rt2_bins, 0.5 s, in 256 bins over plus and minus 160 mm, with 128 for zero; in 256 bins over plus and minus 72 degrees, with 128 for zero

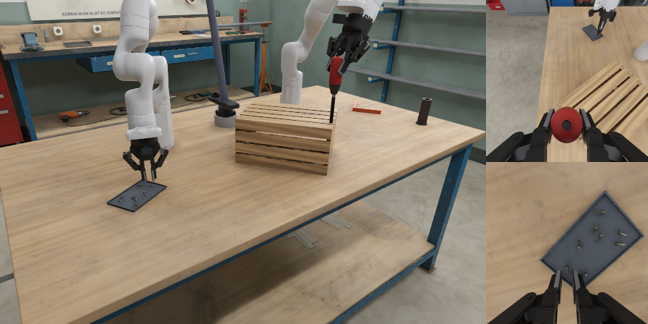R 338 -487 48, 0 0 -100, -29 -96 0, 15. L 554 41 339, 0 -53 -85, -100 0 0, 37. Camera 1244 -787 534, -73 52 -44, 58 82 0

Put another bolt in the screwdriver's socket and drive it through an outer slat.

0 135 126 121 128 128 128 209 128 128 128 128 128 128 174
